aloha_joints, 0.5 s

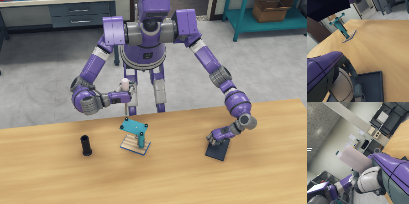R joints 64 38 -12 95 138 -91 30, 400 -134 338, -81 58 4, 59 81 2, 0, tips 35 63 103, 20 37 69, 5 36 68, -9 32 63. L joints 81 32 -31 41 88 -94 -101, 558 271 5, -1 -14 -99, 7 99 -14, 6, tips 18 -32 107, 18 -62 108, 6 -43 74, -10 -41 66. Torso joints 380. Base. Camera 1502 -246 1362, -68 13 -72, 17 99 3
[1.410, 0.561, -0.537, 0.714, 1.528, -1.646, -1.759, 0.06, 0.018, -0.032, 0.107, 0.018, -0.062, 0.108, 0.006, -0.043, 0.074, -0.010, -0.041, 0.066, 1.120, 0.660, -0.217, 1.659, 2.412, -1.586, 0.523, 0.00, 0.035, 0.063, 0.103, 0.020, 0.037, 0.069, 0.005, 0.036, 0.068, -0.009, 0.032, 0.063, 0.380, 0.000, 0.000, 0.000]

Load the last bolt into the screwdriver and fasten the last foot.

[1.410, 0.555, -0.538, 0.696, 1.525, -1.640, -1.773, 0.06, 0.017, -0.032, 0.107, 0.018, -0.062, 0.108, 0.006, -0.043, 0.074, -0.010, -0.041, 0.065, 1.123, 0.661, -0.217, 1.660, 2.410, -1.587, 0.522, 0.00, 0.034, 0.065, 0.102, 0.022, 0.046, 0.056, 0.006, 0.046, 0.056, -0.010, 0.042, 0.055, 0.380, 0.000, 0.000, 0.000]
